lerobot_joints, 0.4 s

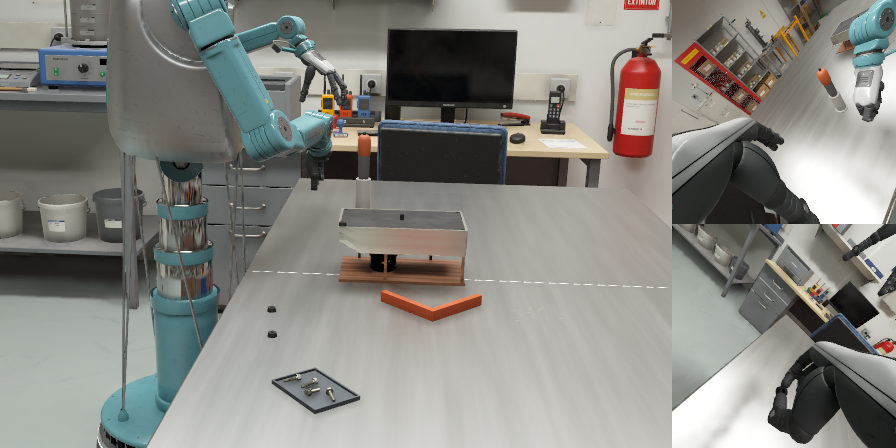R joints 29 8 -63 87 36 -54 -18, 346 95 805, 2 5 -100, 26 96 5, 4, tips 17 33 107, 18 58 108, 7 45 63. L joints 3 60 5 123 70 -72 -8, 399 331 1013, 0 0 -100, -82 57 0, 96, tips 15 12 123, 21 -106 124, 4 -106 125. Torso joints 380. Base. Camera -13 -2102 1323, 18 95 -26, 98 -18 2
{"right_j1.pos": 28.9, "right_j2.pos": 7.9, "right_j3.pos": -62.8, "right_j4.pos": 87.4, "right_j5.pos": 36.2, "right_j6.pos": -53.9, "right_j7.pos": -17.6, "right_grip.pos": 4, "right_thumb_x.pos": 17.4, "right_thumb_y.pos": 32.6, "right_thumb_z.pos": 106.6, "right_index_x.pos": 18.2, "right_index_y.pos": 58.4, "right_index_z.pos": 108.4, "right_middle_x.pos": 6.7, "right_middle_y.pos": 45.1, "right_middle_z.pos": 62.6, "left_j1.pos": 2.8, "left_j2.pos": 60.0, "left_j3.pos": 5.1, "left_j4.pos": 123.2, "left_j5.pos": 70.3, "left_j6.pos": -71.9, "left_j7.pos": -7.6, "left_grip.pos": 100, "left_thumb_x.pos": 15.2, "left_thumb_y.pos": 12.0, "left_thumb_z.pos": 123.1, "left_index_x.pos": 21.2, "left_index_y.pos": -105.7, "left_index_z.pos": 124.2, "left_middle_x.pos": 4.1, "left_middle_y.pos": -106.2, "left_middle_z.pos": 125.3, "t1.pos": 380.5, "forward.pos": 0.0, "left.pos": 0.0, "turn_left.pos": 0.0}

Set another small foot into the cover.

{"right_j1.pos": 29.3, "right_j2.pos": 8.1, "right_j3.pos": -62.5, "right_j4.pos": 89.1, "right_j5.pos": 36.3, "right_j6.pos": -55.6, "right_j7.pos": -16.7, "right_grip.pos": 0, "right_thumb_x.pos": 17.4, "right_thumb_y.pos": 36.4, "right_thumb_z.pos": 103.6, "right_index_x.pos": 19.5, "right_index_y.pos": 51.5, "right_index_z.pos": 104.7, "right_middle_x.pos": 6.7, "right_middle_y.pos": 44.4, "right_middle_z.pos": 62.8, "left_j1.pos": 2.9, "left_j2.pos": 60.0, "left_j3.pos": 5.1, "left_j4.pos": 123.2, "left_j5.pos": 70.3, "left_j6.pos": -71.9, "left_j7.pos": -7.6, "left_grip.pos": 100, "left_thumb_x.pos": 15.2, "left_thumb_y.pos": 12.0, "left_thumb_z.pos": 123.1, "left_index_x.pos": 21.2, "left_index_y.pos": -105.6, "left_index_z.pos": 124.3, "left_middle_x.pos": 4.1, "left_middle_y.pos": -106.2, "left_middle_z.pos": 125.3, "t1.pos": 380.5, "forward.pos": -0.1, "left.pos": -0.1, "turn_left.pos": 0.0}
